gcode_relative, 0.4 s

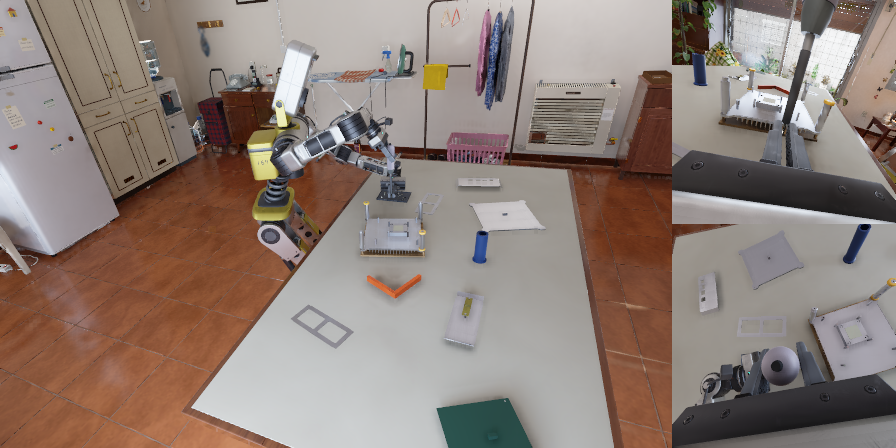R 462 -57 261, 55 -15 -82, -26 -97 0, 35. L 454 -46 84, -18 -98 -6, -98 18 0, 7. Base. Camera 296 -1560 873, -6 85 -52, 100 1 -9

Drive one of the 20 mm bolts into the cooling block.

T1 G91 G1 X0.0 Y0.0 Z0.0 A0.0 B0.0 C0.0 S14.5
T2 G91 G1 X0.1 Y-0.1 Z-0.1 A-0.2 B-0.1 C0.0 S11.8
